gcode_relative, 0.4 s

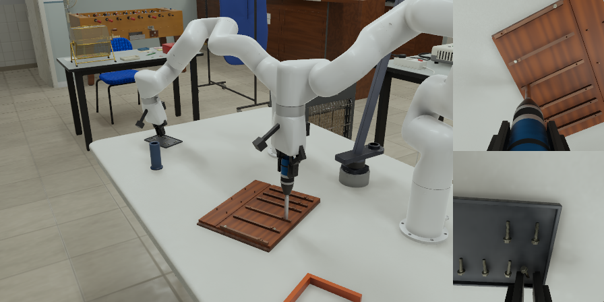R 410 -779 32, -23 -9 -97, 38 -93 0, 10. L 363 107 190, 1 0 -100, 0 -100 0, 37. Camera 1018 978 688, -44 -81 -39, -88 48 -3

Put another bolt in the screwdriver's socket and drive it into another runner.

T1 G91 G1 X0.1 Y0.1 Z1.2 A0.0 B0.0 C0.0 S10.0
T2 G91 G1 X2.0 Y-1.0 Z6.5 A-0.2 B-0.5 C0.0 S27.5
